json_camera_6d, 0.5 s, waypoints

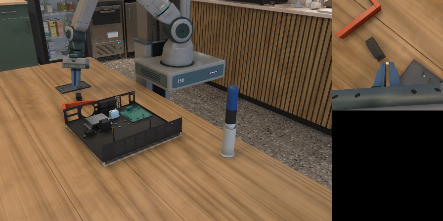R -418 -122 1387, -5 99 15, -98 -8 17, 6. Base. Camera 1304, 0 -90 -43
{"arm": {"position": [-0.418, -0.122, 1.387], "rotation": [-0.182, 0.135, -0.974, -0.982, -0.075, 0.173], "gripper": 0.006}, "base": [0.000, 0.000, 0.000]}

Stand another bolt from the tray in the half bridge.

{"arm": {"position": [-0.404, -0.113, 1.380], "rotation": [0.214, -0.058, -0.975, -0.970, 0.108, -0.219], "gripper": 0.000}, "base": [0.000, 0.000, 0.000]}
